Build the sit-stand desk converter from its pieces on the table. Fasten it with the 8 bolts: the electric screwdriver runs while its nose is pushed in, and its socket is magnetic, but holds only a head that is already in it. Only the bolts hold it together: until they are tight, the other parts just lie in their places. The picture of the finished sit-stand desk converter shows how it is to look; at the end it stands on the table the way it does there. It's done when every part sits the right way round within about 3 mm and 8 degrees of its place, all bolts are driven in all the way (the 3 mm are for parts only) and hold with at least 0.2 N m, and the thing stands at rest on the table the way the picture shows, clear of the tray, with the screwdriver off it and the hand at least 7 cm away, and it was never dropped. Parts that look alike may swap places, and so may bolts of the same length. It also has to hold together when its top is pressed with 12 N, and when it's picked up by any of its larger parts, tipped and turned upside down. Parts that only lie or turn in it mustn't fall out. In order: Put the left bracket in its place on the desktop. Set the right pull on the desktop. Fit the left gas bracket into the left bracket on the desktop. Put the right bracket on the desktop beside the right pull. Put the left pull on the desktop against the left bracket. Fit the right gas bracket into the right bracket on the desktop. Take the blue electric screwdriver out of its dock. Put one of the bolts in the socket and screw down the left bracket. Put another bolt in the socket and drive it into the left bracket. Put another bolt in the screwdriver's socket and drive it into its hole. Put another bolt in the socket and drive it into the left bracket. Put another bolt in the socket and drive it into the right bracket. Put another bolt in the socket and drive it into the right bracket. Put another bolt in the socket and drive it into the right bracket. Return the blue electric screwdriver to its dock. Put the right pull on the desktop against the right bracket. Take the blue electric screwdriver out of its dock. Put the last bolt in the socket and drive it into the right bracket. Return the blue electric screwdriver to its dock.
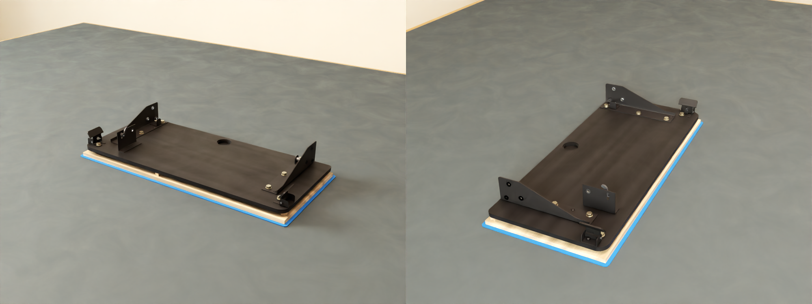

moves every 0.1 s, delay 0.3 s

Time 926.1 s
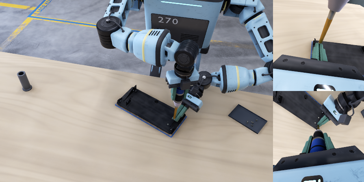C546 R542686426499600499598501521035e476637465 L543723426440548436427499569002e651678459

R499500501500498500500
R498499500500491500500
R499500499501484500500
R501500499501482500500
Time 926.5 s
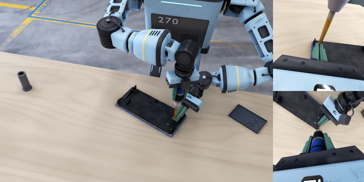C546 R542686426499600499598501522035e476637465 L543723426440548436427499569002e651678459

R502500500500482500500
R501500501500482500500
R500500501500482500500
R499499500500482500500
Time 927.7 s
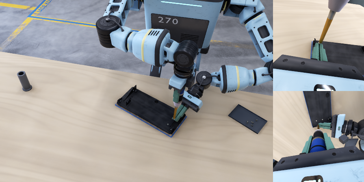C546 R542687426500600500553500585035e475636465 L543723426440549436427499569002e651678459

R500500500500482501500
R500499500500482501500
R500500500500486500500
R500500500500496500500
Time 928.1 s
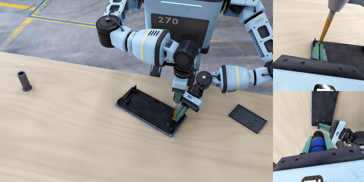C546 R542687426500600500524500597035e476635465 L543723426440548436427499568001e651678459

R500500500500504500500
hold
R500499500500502500500
hold
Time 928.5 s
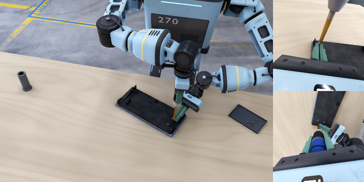C546 R542687426500600500514500599035e476635465 L543723426440548436427499568002e651678459

hold
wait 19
R502499500
hold
R502500500
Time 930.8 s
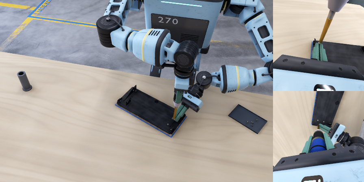C546 R542686426500600500517500599035e476635465 L543723426440548436427499568002e651678459

hold
R500499501
hold
R499500501
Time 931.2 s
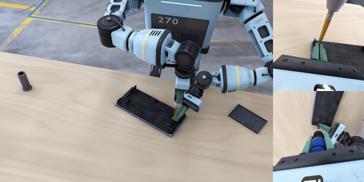C546 R543687426500600500517500599035e477635465 L543723426440548436427499568002e651678459

R499500501
R498499500
R499499499
R500500498
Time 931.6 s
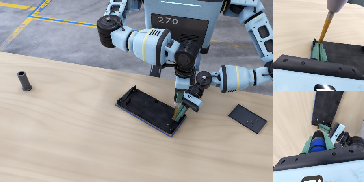C546 R543687426500600500517500599035e476635465 L543723426440548436427499569002e651678459

R501500498
R502499499
R502499501
R502499502
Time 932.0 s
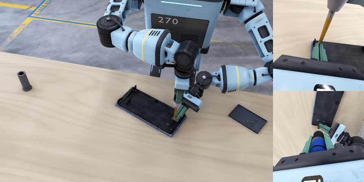C546 R542687425500600500517500599035e476635465 L543723426440548436427499568002e651678459

R500500502
R499500502
R498499501
R498499500
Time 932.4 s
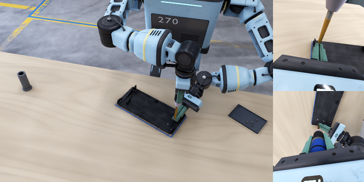C546 R543686426500600500517500599035e477635465 L543723426440548436427499569002e651678459

R498500500500505500500
R499500499500512500500
R500500499500517501500
R501500499500518501500
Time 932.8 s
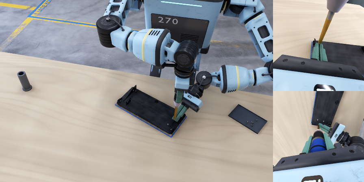C546 R543687426501600500517500598035e476635465 L543723426440548437427499569002e651678459

R501500500500518501500
R500499500499518501500
R500499501499518501500
R499500500500518500500
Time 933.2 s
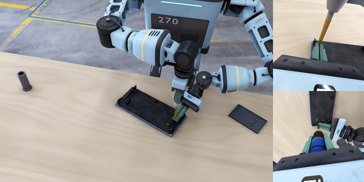C546 R543687426500600500545500589035e476636465 L543723426440548436427499569002e650678459

R499500500500518500500
R500500500499518500500
R500500500499518501500
R500499500500518501500
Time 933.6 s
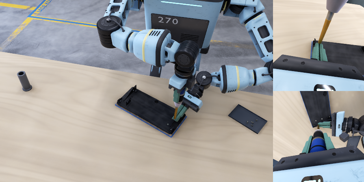C546 R543687426500600499568500574035e476636465 L543723426440548437427499569002e651678459

R500499500500518500500
R500500500500518500500
R500500500500518500500
R500500500500518501500
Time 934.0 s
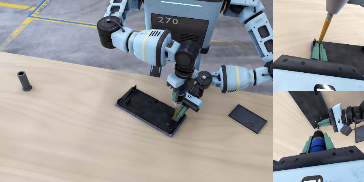C546 R543687426500600499584501555035e476636465 L543722426440548436427499569002e651678459

R500500500499518501500
R500500500500518500500
R499500500500510500500
R500500501500499500500
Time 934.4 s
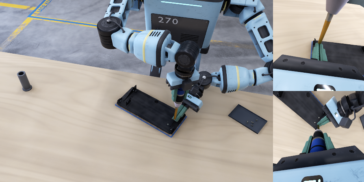C546 R543687426499600499596501526035e477637465 L543723426440548436427499569002e651678459

R500500501500495501500
L500499501500501500490
hold
hold
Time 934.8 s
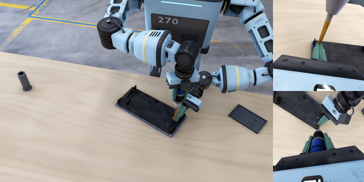C546 R543687426499600499598501520035e477637465 L543723426440548436427499569000e651678459

hold
hold
L500501499
hold
